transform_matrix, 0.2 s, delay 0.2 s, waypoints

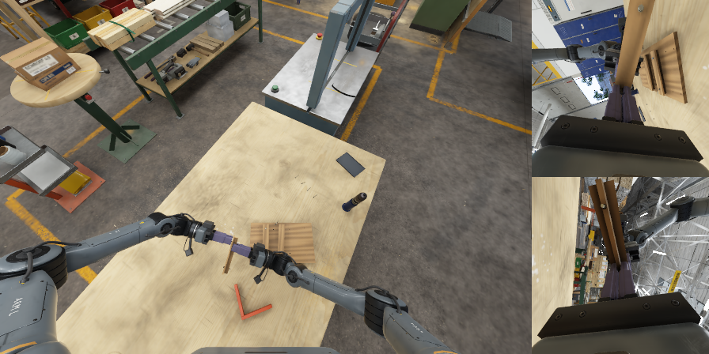R 279 125 155, 30 93 22, -46 -6 89, 5. L 307 150 174, -24 -95 -20, 46 7 -88, 6. Base. Head 0 64. Camera 222 0 931, 44 0 -90, 0 -100 0
right matrix: -0.836 -0.462 0.298 0.279 0.364 -0.059 0.930 0.125 -0.411 0.885 0.217 0.155; gripper: 0.005
left matrix: -0.853 0.461 -0.245 0.307 0.308 0.067 -0.949 0.150 -0.421 -0.885 -0.199 0.174; gripper: 0.006
base: 0.000 0.000 0.000
head: 0.002 1.118

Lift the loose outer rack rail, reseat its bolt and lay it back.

right matrix: -0.838 -0.459 0.294 0.279 0.359 -0.060 0.931 0.124 -0.410 0.886 0.215 0.154; gripper: 0.000
left matrix: -0.849 0.463 -0.254 0.311 0.318 0.064 -0.946 0.163 -0.422 -0.884 -0.201 0.176; gripper: 0.000
head: 0.004 1.118
